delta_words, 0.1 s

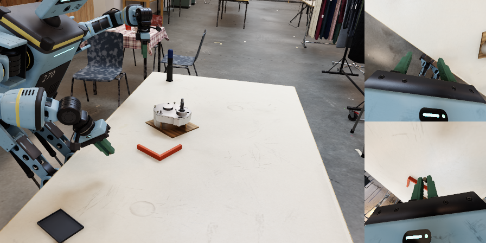R -228 595 959, 49 83 26, -87 48 9, 11. L -189 447 1748, 0 100 0, 24 0 -97, 64. Base. Camera 1446, 2 44 90, 100 -5 0

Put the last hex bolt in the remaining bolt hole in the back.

R right 18 up 6 away 51 tipnear 5 ccw 12 tipright 5 close 11 L right 0 B500500500
